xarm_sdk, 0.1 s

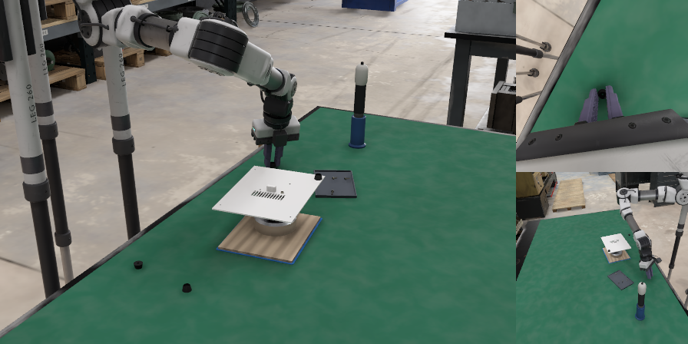R 513 259 20, -19 18 -97, 70 71 0, 16. Base. Camera 1208 -1126 670, -43 81 -40, 88 47 -1
arm.set_servo_cartesian([513.4, 259.0, 19.6, -179.9, -15.0, 135.3])
arm.set_gripper_position(122)
base.move(0.0, 0.0, 0.0)

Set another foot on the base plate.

arm.set_servo_cartesian([513.5, 256.8, 36.6, -179.9, -15.0, 137.3])
arm.set_gripper_position(77)
base.move(-0.1, 0.1, 0.0)
